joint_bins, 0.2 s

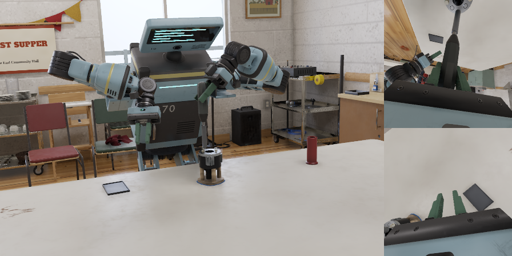R joints 149 44 -120 130 -119 81 114, 511 -236 937, 58 -24 -78, -40 -91 -2, 23. L joints 118 23 -65 87 -76 72 -22, 550 -30 1071, 4 -71 -70, 100 5 0, 32. Torso joints 360. Base. Camera 1865 -479 1247, -94 29 -20, 31 95 -5

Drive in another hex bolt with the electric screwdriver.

128 128 128 128 128 128 128 54 128 125 127 125 127 127 127 0 128 128 128 128
